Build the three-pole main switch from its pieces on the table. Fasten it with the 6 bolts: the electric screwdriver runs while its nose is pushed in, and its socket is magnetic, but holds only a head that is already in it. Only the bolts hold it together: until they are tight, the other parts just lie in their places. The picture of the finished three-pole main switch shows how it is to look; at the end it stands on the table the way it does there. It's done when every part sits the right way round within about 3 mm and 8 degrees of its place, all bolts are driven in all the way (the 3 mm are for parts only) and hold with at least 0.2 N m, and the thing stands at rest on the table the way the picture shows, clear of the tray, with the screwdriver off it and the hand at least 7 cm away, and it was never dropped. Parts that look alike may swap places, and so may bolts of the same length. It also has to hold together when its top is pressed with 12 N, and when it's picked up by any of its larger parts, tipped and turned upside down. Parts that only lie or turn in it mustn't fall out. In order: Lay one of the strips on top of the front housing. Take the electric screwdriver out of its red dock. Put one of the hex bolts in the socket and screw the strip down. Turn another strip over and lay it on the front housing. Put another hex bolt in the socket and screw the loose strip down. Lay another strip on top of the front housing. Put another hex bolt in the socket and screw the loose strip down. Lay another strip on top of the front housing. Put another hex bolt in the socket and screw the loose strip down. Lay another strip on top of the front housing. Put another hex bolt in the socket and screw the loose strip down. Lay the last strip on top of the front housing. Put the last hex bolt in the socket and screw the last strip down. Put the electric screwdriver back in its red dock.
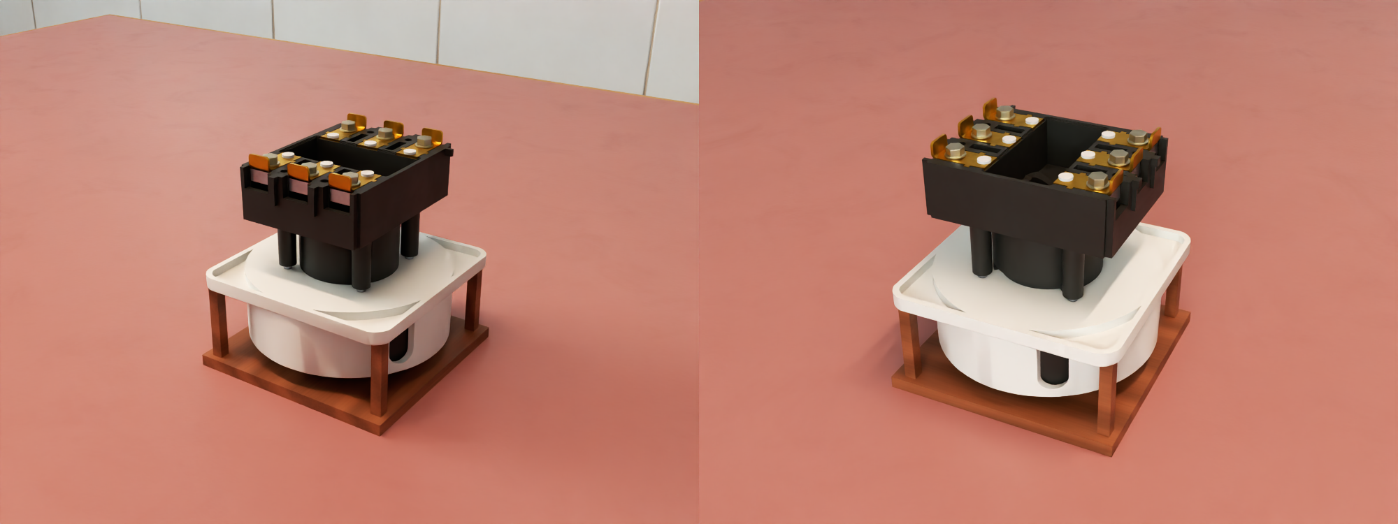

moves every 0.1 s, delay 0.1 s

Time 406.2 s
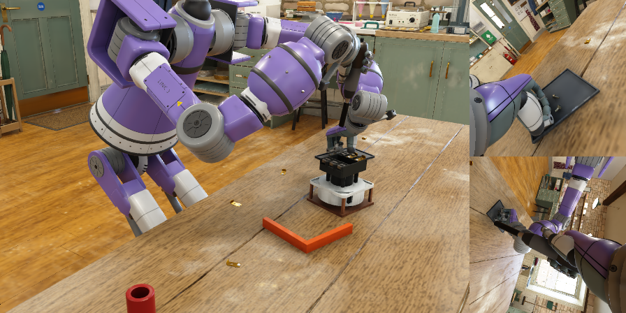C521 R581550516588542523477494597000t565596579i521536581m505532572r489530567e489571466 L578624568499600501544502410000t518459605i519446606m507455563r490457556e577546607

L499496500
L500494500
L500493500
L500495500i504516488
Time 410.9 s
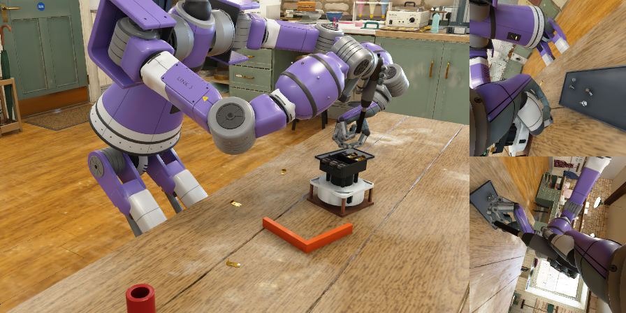C521 R598562538588542524477494597000t565596579i521536581m505532572r489530567e501571479 L580611553495590456600504495000t518459605i519446607m507455563r490457556e572547628

L500497498483491501500
L500497498482492500500
L500497498482493500500e489500520
L499497497482493499500
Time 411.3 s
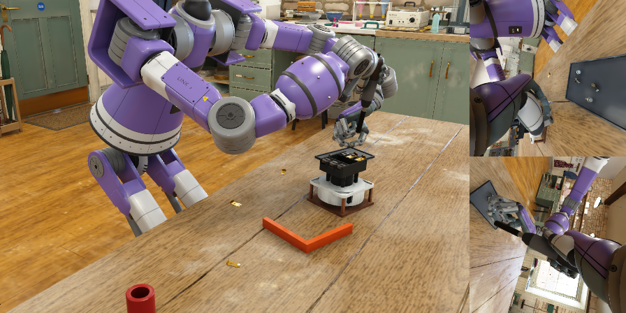C521 R598562538588542524477494597000t565596579i521536581m505532572r489530567e501571479 L581608551501576435600505506000t518459605i519446607m507455563r490457556e568549637

L500497497481493499500
L500496497481494499500e487511516
L500496496482494498500
L499493493484495498500e489513510
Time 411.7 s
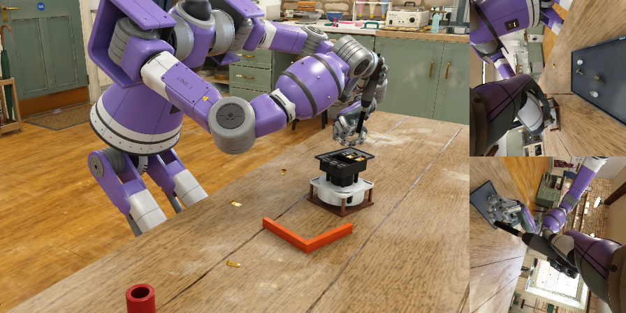C521 R598562538588542524477494597000t565596579i521536581m505532572r489530567e501571479 L581606549509556417599506515000t518459605i519446607m507455563r490457556e563551644

L500488489486495498500e489519507
L501487487491497498500e492519502
L502488487
L502492491499500500500
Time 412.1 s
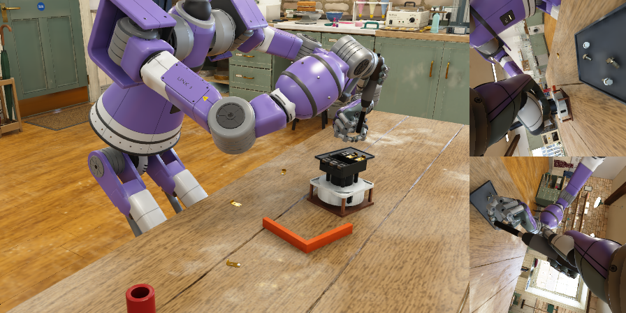C521 R598562538588542524477494597000t565596579i521536581m505532572r489530567e501571479 L582601544516541410598505519000t518459605i519447607m507455563r490457556e559557647

L501497497
L500499500
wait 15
Lt503482486
hold
L500499500499501500500e499505499
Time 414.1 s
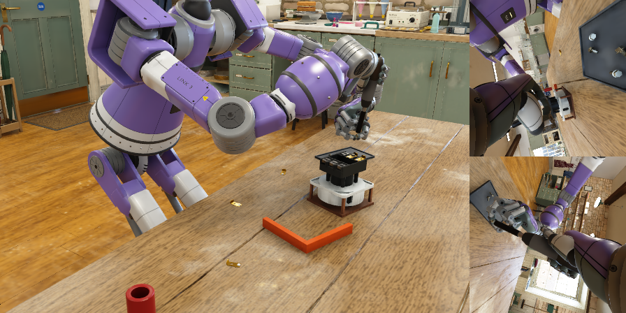C521 R598562538588542524477494597000t565596579i521536581m505532572r489530567e501571479 L582599543515541410598506519000t518459605i519447607m507455563r490457556e559558646

L500498499495503500500
L500499499491505500500e496518494
L501498499490506499500e493527491
L500498498490505499500e490533490
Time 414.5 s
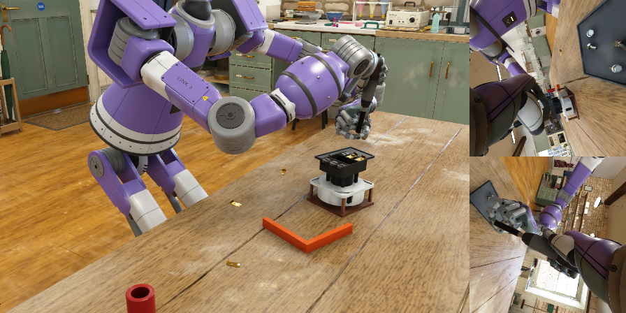C521 R598562538588542524477494597000t565596579i521536581m505532572r489530567e501571479 L582598542512534407599507515000t518459605i519446607m507455563r490457556e558562645

L500498498490503499500e487534491
L501499500492500500500e486529493
L501499501496499500500e490519496
hold
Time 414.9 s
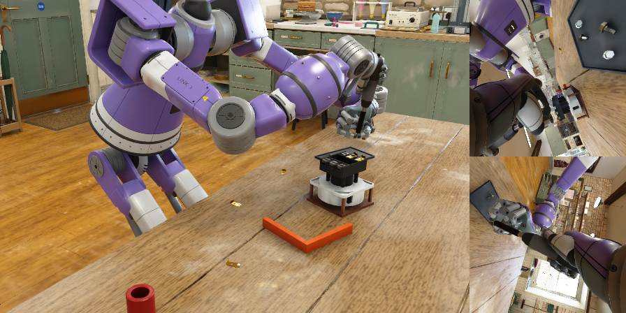C521 R598562538588542524477494597000t565596579i521536581m505532572r489530567e501571479 L582597542508521402599507509000t518459605i519447607m507455563r490457556e553576641

L500499499e497506497
hold
L500500499e498505497
L500499499502501500500
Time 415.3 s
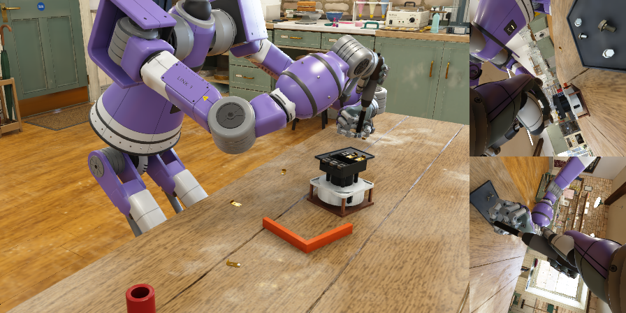C521 R598562538588542524477494597000t565596579i521536581m505532572r489530567e501571479 L582597542508520402599507510000t518459605i519447607m507455563r490457556e552579640

L500499499506505501500e505504489
L501499500508508501500e507505483
L501499500509508502500
L500499500508504501500
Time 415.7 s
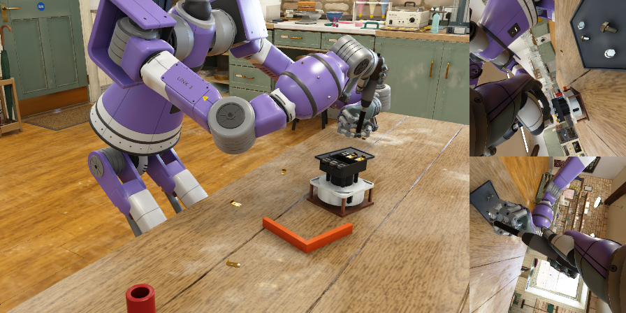C521 R598562538588542524477494597000t565596579i521536581m505532572r489530567e501571479 L582597542502526404600508504000t518459605i519447607m507455563r490457556e553581636

L499499500506496500500
L499499500504489498500
L499498500503487498500
L499498501502490498500
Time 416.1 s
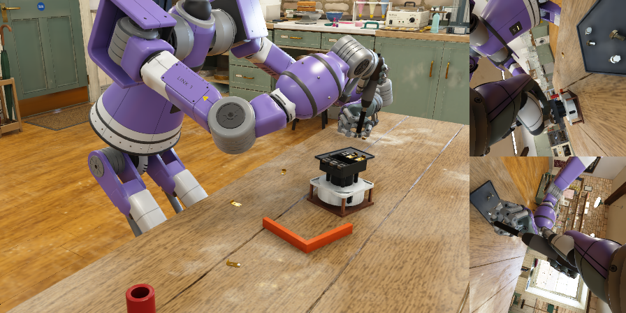C521 R598562538588542524477494597000t565596579i521536581m505532572r489530567e501571479 L582597542505535407599507509000t518459605i519447607m507455563r490457556e553579638

L499500501500500500500
L500500500499507502500
L501500499499506501500
hold
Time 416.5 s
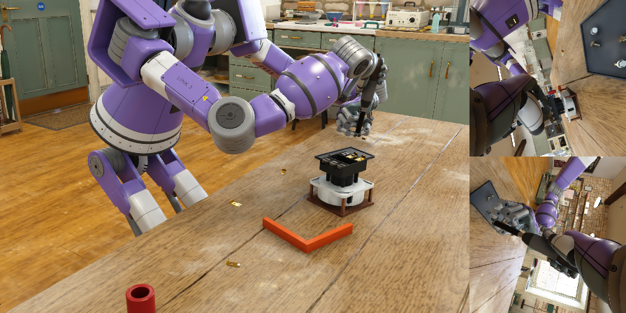C521 R598562538588541524477494597000t565596579i521536581m505532572r489530567e501571479 L582597542508536407599507512000t518459605i519447607m507455563r490457556e553578639

L499500500500501500500
hold
hold
hold
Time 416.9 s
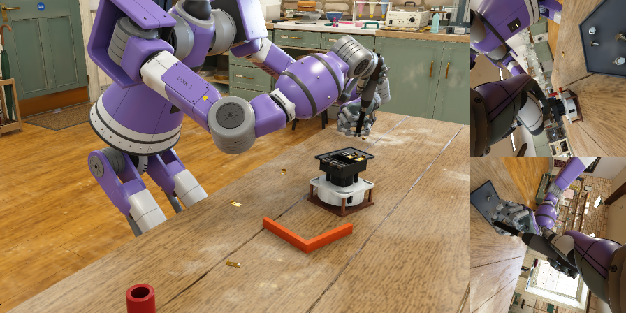C521 R598562538588542524477494597000t565596579i521536581m505532572r489530567e501571479 L582597542506536407599507509000t518459605i519447607m507455563r490457556e553578638

hold
Li503515490
hold
hold
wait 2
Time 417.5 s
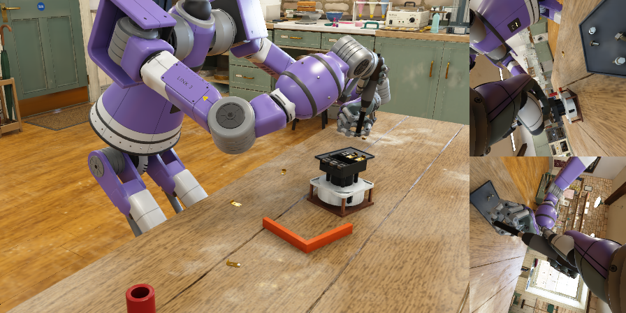C521 R598562538588542524477494597000t565596579i521536581m505532572r489530567e501571479 L582597542506536407599507509000t518459606i519446607m507455563r490457556e553578638

hold
hold
Lt503481486
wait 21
Lt503481485
hold
hold
hold
hold
hold
hold
hold
hold
hold
hold
hold
hold
hold
hold
hold
hold
L500501500t503484488i502513492
Lt501493495i501506497
Lt500501500i499500500
Li500499500
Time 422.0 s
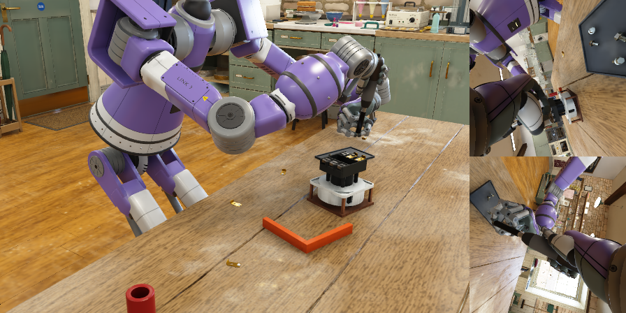C521 R598562538588541524477494597000t565596579i521536581m505532572r489530567e501571479 L582597542506536407599507509000t518459606i520446607m507455563r490457556e553578638

Lt500502500i500498500
Lt500503500i500497500
Lt500505500i500495500m500500501
Lt500506500i499495500m500501505r500502504
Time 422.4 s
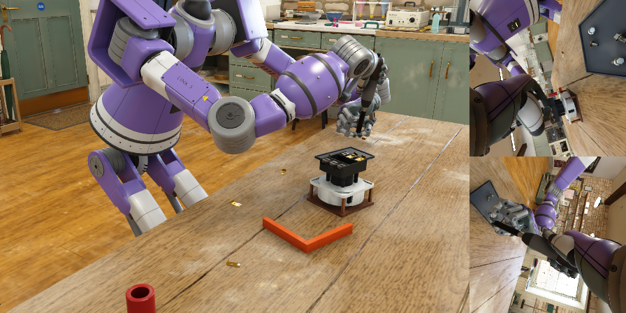C521 R598562538588541524477494597000t565596579i521536581m505532572r489530567e501571479 L582597542506536407599507509000t518462606i519444607m507455563r490457556e553579638

Lt500505501i499496501m500502507r500503506
Lm500501507r500503507
Lm500500506r500501505
Lr500500504
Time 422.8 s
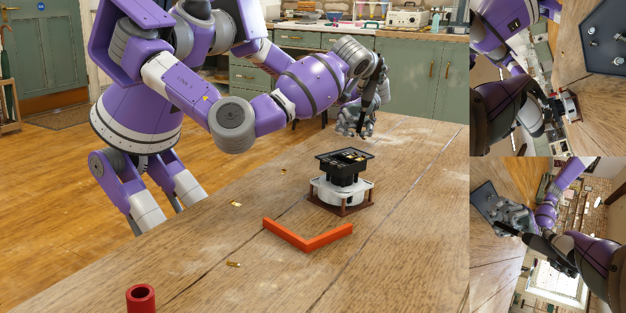C521 R598562538588542524477494597000t565596579i521536581m505532572r489530567e501571479 L582597542506536407599507509004t518467606i518439608m507457571r490460563e553579638

L500501501
L500503501m500500501
L499505501
L499506504
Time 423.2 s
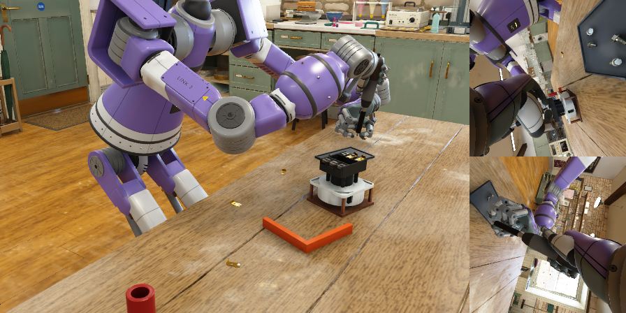C521 R598562538588542524477494597000t565596579i521536581m505532572r489530567e501571479 L582598542506536407599507509005t518468607i518439608m507457574r490460566e553579638

L499506507
R499492499 L495504501502502500500
R497483497 L490502490504504499500
R489473495499500500500 L484502475505506498500
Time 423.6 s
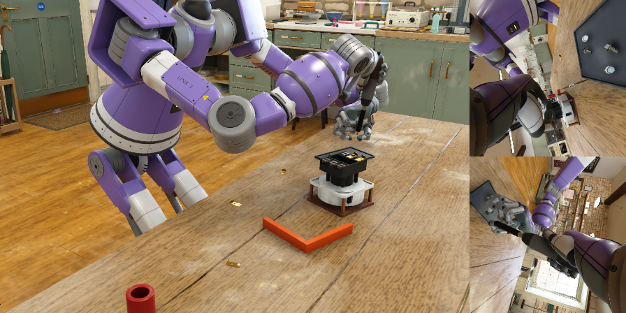C521 R598560538588542524477494597000t565596579i521536581m505532572r489530567e501570479 L581600543504538408599507508005t518468607i518439608m507457574r490460566e552579639

R480467494498500499500 L481504465507508497500t500498500i500502500
R473463493497500499500 L480507459508509497500t499495500i500505500
R470463490496500499500i500502500m500502502r500502502 L480509457508509497500i500505500
R471469482496500498500m500502501 L481511459507509497500t500497500i501506500
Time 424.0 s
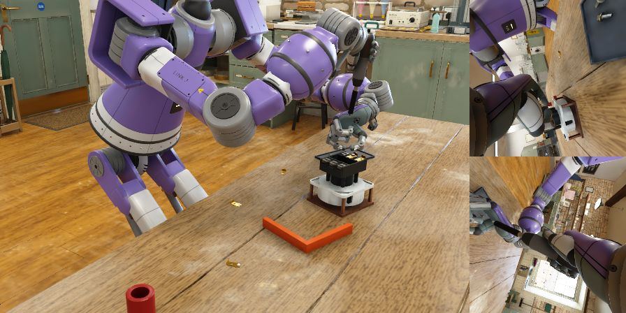C521 R589546535589541522477498597000t565596579i521536581m505532573r489530567e500565473 L572603528495547412600503496000t517464607i518442608m507457574r490460566e557582628

R473476472495500497500m500502501 L484511462506508497500i501506500e510503461
R482490463495500497500i500501499m500502500r500502501e479494478 L488511471504505498500t500499500
R493506458495500498500 L493510482502502499500t500498500i500503499
R503519457495500499500 L497507492t500496500
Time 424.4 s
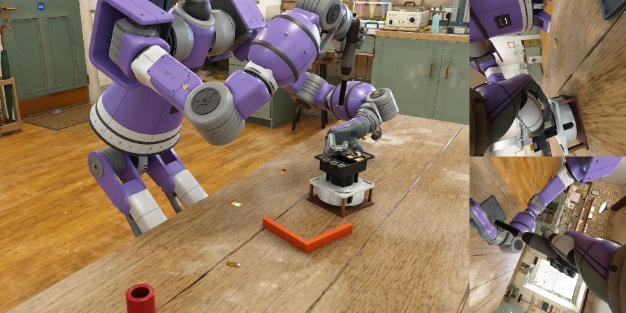C521 R579538522591538519477506597000t565596579i521539582m505534576r489532570e493560464 L566608513488554416599500486000t518462607i519448608m507457574r490460566e561584611

R509525460496500498500m500502499 Lt500495499
R512528464496500499500i500501498r500502499 L500500500t500499499i500502499
R512527469497500499500i500499497m500501496r500501497 L500500500t501494495i502508495m500500499r500500499
R509523478i500500497m500501498r500501499 Lt502487491i503514490m500500497r500500497
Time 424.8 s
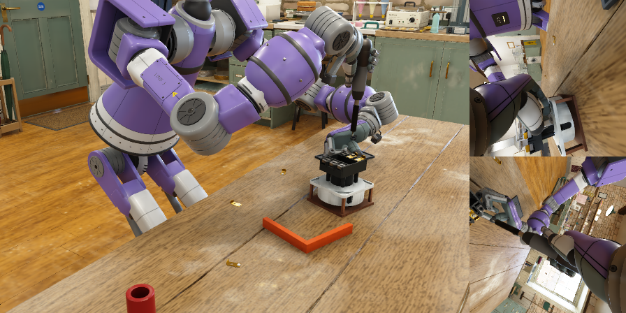C521 R583549506592536517477512597000t565596579i521539582m505535576r489533571e487564461 L566609512488554417599500486000t517460607i519448608m507457574r490460566e560585609

R505518487499501500500 Lt503480486i504518486m500500497
R502509496i500497495m500500494r500500495 Lm500500497r500500497
Rm500499492r500499491 Lm500500497r500500497
Lm500500497r500500497
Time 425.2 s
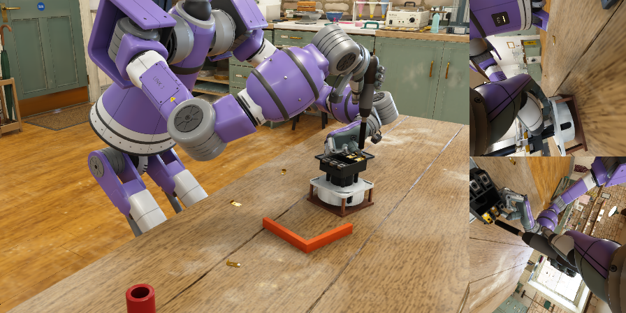C521 R585555501592536516478513597000t565596579i521538580m505534574r489532568e485567462 L566609512488554417599500486000t517459606i520450607m507457570r490460562e560585609

Lm500500497r500500497
Rr500501496 Lm500500497r500499497
Ri500499498m500501497r500502497 Lt503482487i504516487m500500497r500499497
Lt503484490i503514490m500500497
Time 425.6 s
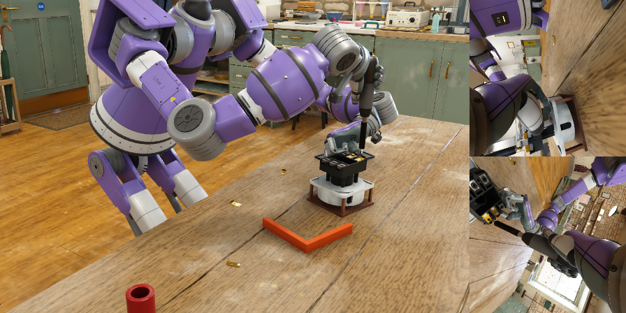C521 R585555501592536516478513597000t565596579i521536579m505532572r489530566e485567462 L566609512488554417599500486000t517459606i520450607m507457566r490459558e560585609

Ri500500499 L500501500t502486491i503513491m500499498r500499498
L500502500t502487492i503512492
L500502500t502488493i502511493m500499499r500498499
Li502510493
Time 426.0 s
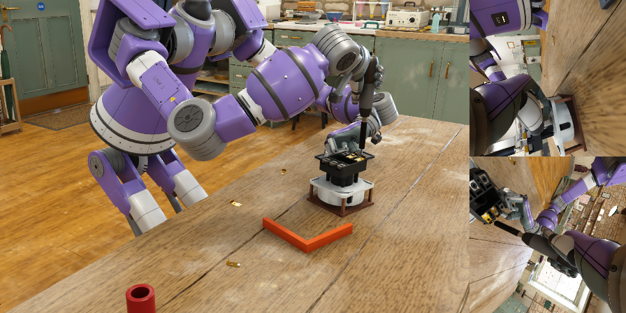C521 R585555501592536516478513597000t565596579i521536580m505532572r489530566e485567462 L566609512488554417599500486000t517460606i519450607m507456563r490458556e560585609

L500501500t502489493
L500502500
L500503500i502509494
L500503501t502489494
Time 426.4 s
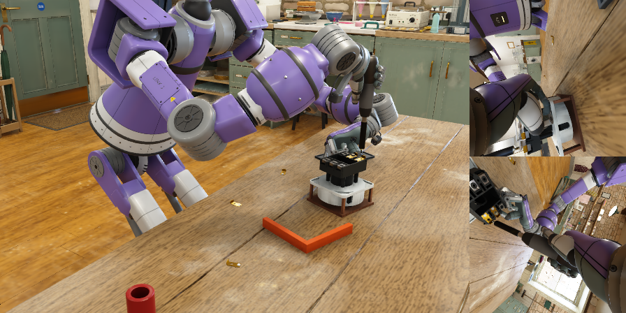C521 R585555501592536516478513597000t565596579i521536580m505532572r489530566e485567462 L566610512488554417599500486000t518460606i520450607m507455563r490457555e560585609

L500504501t502490494
L500505501
L500506500
Lt502490494
L500506501
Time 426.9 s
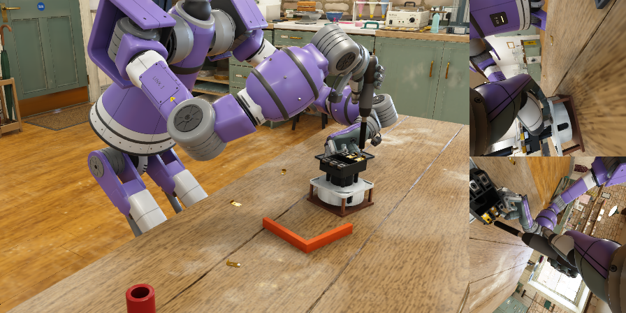C521 R585555501592536516478513597000t565596579i521536580m505532572r489530566e485567462 L566611512488554416599500486000t517460606i519450607m507455563r490457555e560585609

hold
hold
hold
hold
hold
hold
hold
L500507500
hold
L500508501
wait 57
R501501500499500501500
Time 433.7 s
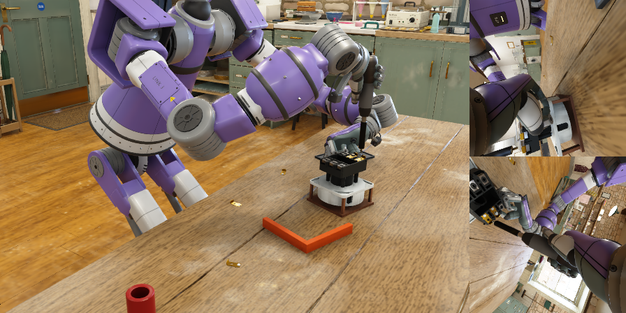C521 R585555501592536516478513597000t565596579i521536580m505532572r489530566e485567462 L566611512488554416599500486000t517459606i519450607m507455563r490457555e560585609

R503504502
R504505503498500502500
R503505502
R501504500
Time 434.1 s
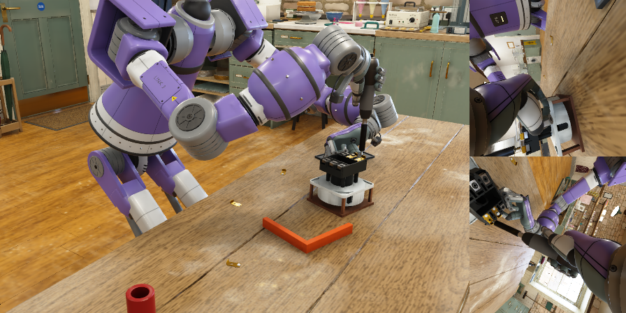C521 R586557502592537515478515596000t565596579i521536580m505532572r489530566e486567462 L566611512488554416599500486000t517459606i519450607m507455563r490457555e560585609

R500504500
R500503500
R500503500
hold
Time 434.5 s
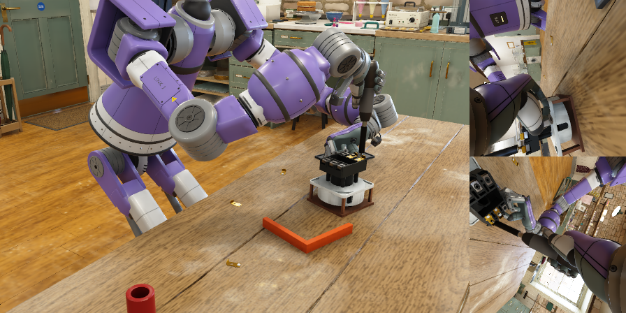C521 R586558502592537515478515596000t565596579i521536580m505532572r489530566e486568462 L566611512488554416599500486000t517459606i519450607m507455563r490457555e560585609

R501501500
R501501500
hold
R500501500
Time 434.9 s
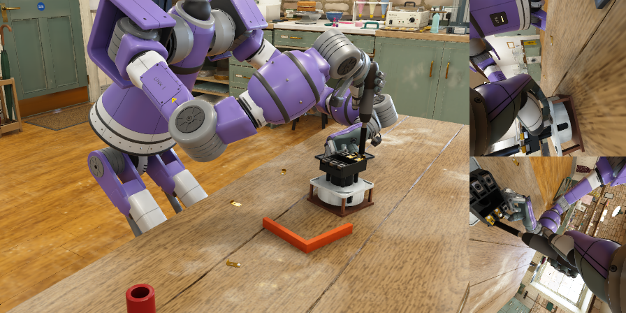C521 R586559502592537515478515596000t565596579i521536580m505532572r489530566e486568462 L566611512488554416599500486000t517459606i519450607m507455563r490457555e560585609

hold
R500501499
hold
hold
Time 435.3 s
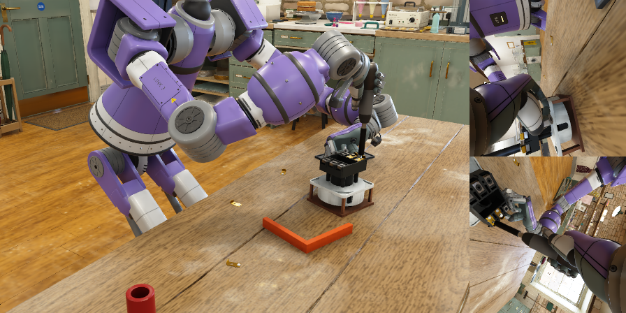C521 R586559502592537515478515596000t565596579i521536580m505532572r489530566e486569462 L566611512488554416599500486000t517459606i519450607m507455563r490457555e560585609

R501500500
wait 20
R501501500
R501501500501500500500
R501502500
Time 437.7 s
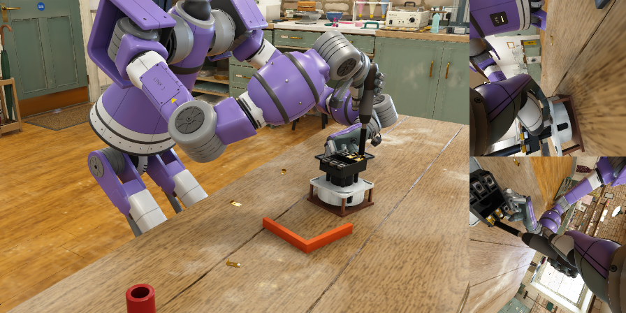C521 R586560502592537515478515596000t565596579i521536580m505532572r489530566e486569462 L566611512488554416599500486000t517459606i519450607m507455563r490457555e560585609

R500502499
R500502499
R501502500
R501502500
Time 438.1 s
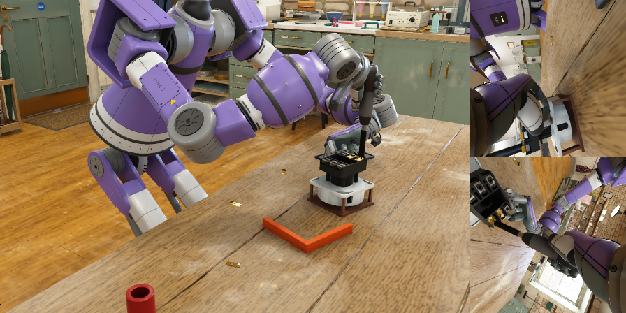C521 R586560502592537516478515596000t565596579i521536580m505532572r489530566e485570463 L566611512488554416599500486000t517459606i519450607m507455563r490457555e560585609

R500502500
R500503499
R501504500
R501505500
R501506500
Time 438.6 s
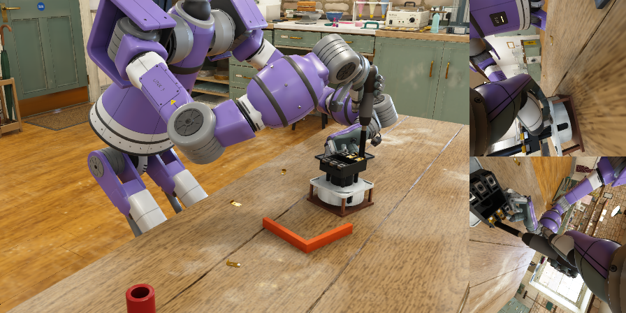C521 R586561502592537516478515596000t565596579i521536580m505532572r489530566e485570463 L566611512489554416599500486000t517459606i519450607m507455563r490457555e560585609

R501507499
R501507499
R501507500
R501507500
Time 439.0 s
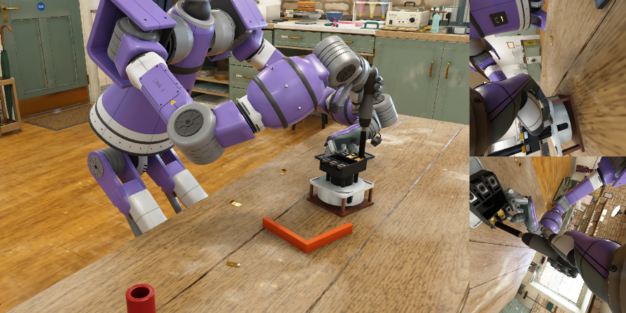C521 R586562502592537516478515596000t565596579i521536580m505532572r489530566e485570463 L566611512489554416599500486000t517459606i519450607m507455563r490457555e560585609

hold
R502507499
R502507499
R501508500
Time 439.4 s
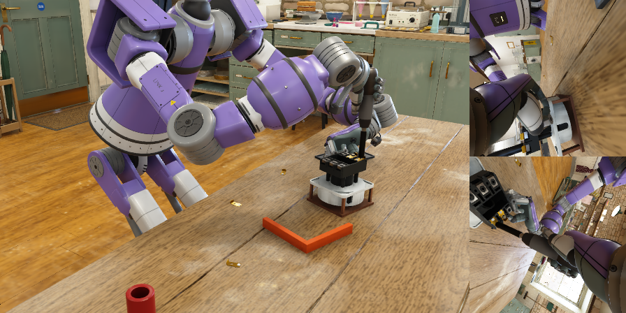C521 R586562502591537516478515596000t564596579i521536580m505532572r489530566e485570463 L566611512489554416599500486000t517459606i519450607m507455563r490457555e560585609

hold
hold
hold
R501508500
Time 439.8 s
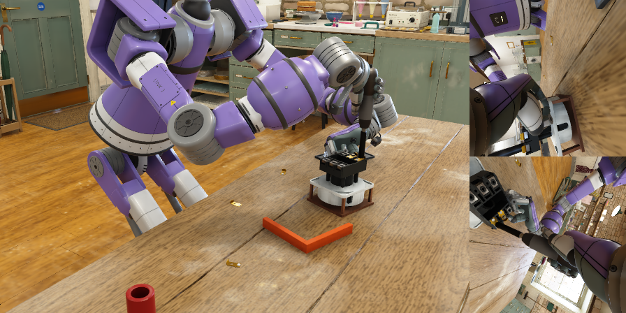C521 R586562502591538516478515596000t564596579i521536580m505532572r489530566e485570463 L566611512489554416599500486000t517459606i519450607m507455563r490457555e560585609

hold
R502508499
R502508499
R501508500
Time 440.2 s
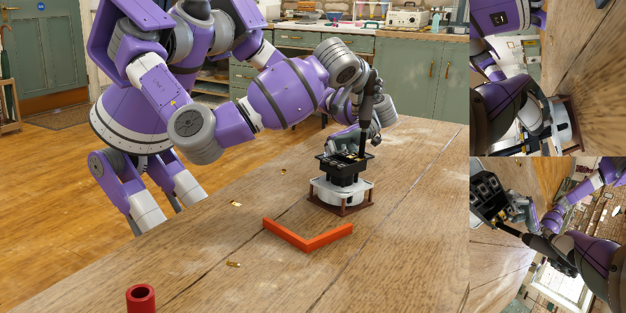C521 R586563502591538515478515596000t564596579i521536580m505532572r489530566e485570463 L566611512489554416599500486000t517459606i519450607m507455563r490457555e560585609

R501508500
hold
hold
hold
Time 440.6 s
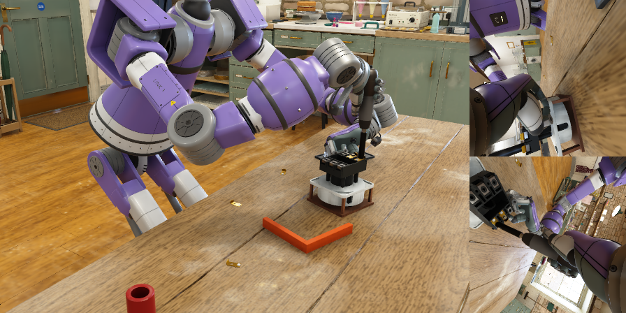C521 R586563502591538515478515596000t564596579i521536580m505532572r489530566e485570463 L566611512489554416599500486000t517459606i519450607m507455563r490457555e560585609

hold
hold
hold
R499507500500500501500t499499501i500501499m501502501r500502501 Lt502493497i501505497
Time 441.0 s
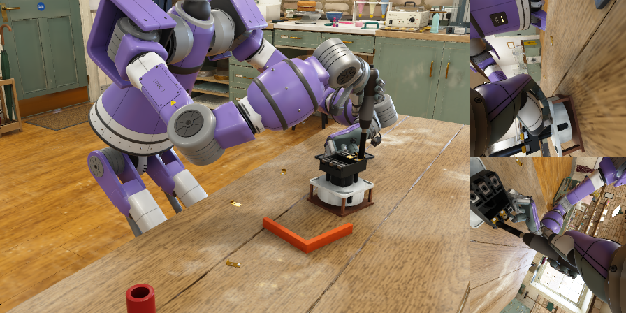C521 R587563502592536515478515596000t565597578i521536582m505532573r489530568e485571463 L566611512488554417599500486000t517458605i520452606m507455563r490457555e560585609

Rt500499501i500501499m501502501r500502501 L500506500t502493497i501506497
R502504500i500500498m500501498r500501498
Ri501501499m500502500r500502501 Li501505497r500500501
Lt502494497m500500501
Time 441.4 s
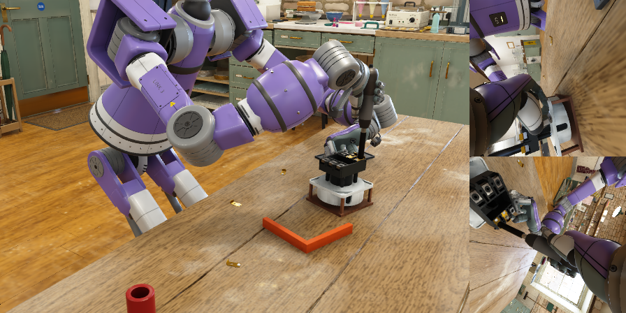C521 R586564502591537516477515596000t565595579i521538582m505533575r489532569e485571463 L566611512488554416599500486000t516457604i520452605m507455563r490457555e560585609

Li501505498r500501501
R500503500i500501498 Li501505497
R500501499m500502499
R500499499
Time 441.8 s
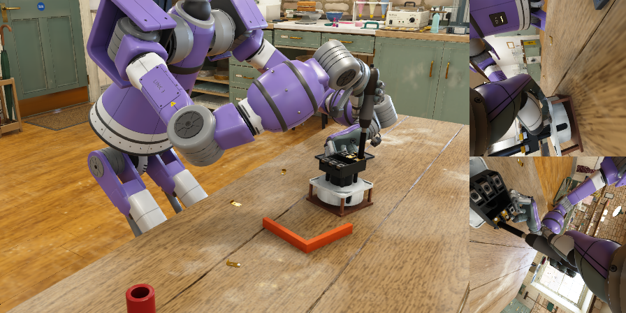C521 R586564502592537515478515596000t565596579i522538582m505534575r489532571e485571463 L566611512489554416599500486000t516457604i520452605m507455564r490457557e560585609

R500498500i500499496m500501497r500501497 Lt503493497i501506497
R500496500i500497494m500499492r500499491
R500494500 Lm500500499r500499499
R500492500
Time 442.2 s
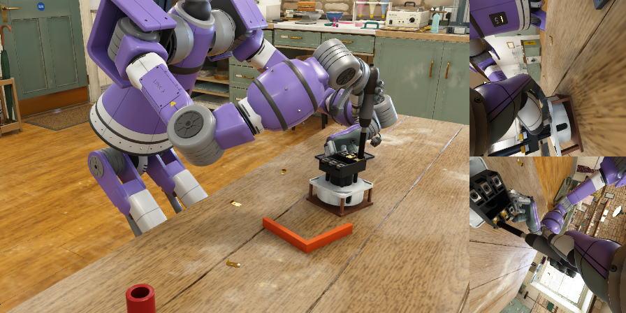C521 R586563502592537515478515596000t565596579i521538581m505533574r489532569e485571463 L566611512488554416599500486000t516457604i520452605m507455564r490457557e560585609

R500493500i500499497e501493497 Lt502494497
R500494500r500502496 Li501505497m500500501
R500494499 Lr500501501
R500494500i500500498r500502497 Li501506497
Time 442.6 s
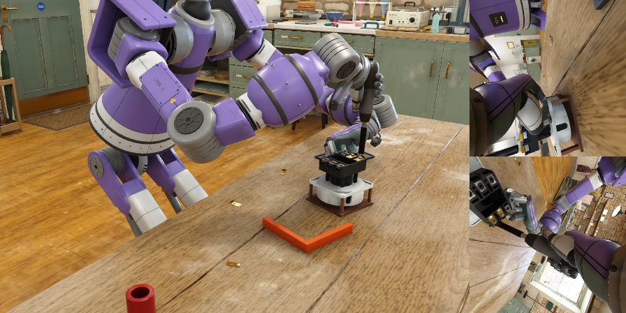C521 R586560502592537515478515596000t565596579i521536580m505532572r489530566e485569462 L566611512489554416599500486000t516457604i520452605m507455563r490457556e560585609

R500494500 Lt503493497
R500495500m500502497 Lm500500499
R500494499 Lr500500499
R501495500 Lt503494497i501505497
